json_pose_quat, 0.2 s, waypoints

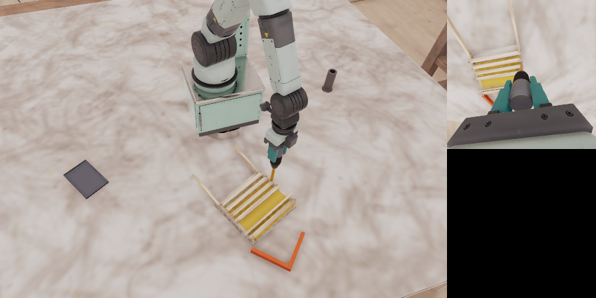R 351 69 198, -2 0 -100, -42 91 0, 36. Camera 901 -280 1010, -59 19 -78, 30 95 0
{"arm": {"position": [0.351, 0.069, 0.198], "rotation": [0.008, 0.216, -0.976, 0.000], "gripper": 0.036}}

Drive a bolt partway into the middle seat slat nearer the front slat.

{"arm": {"position": [0.351, 0.069, 0.197], "rotation": [0.008, 0.216, -0.976, -0.001], "gripper": 0.000}}
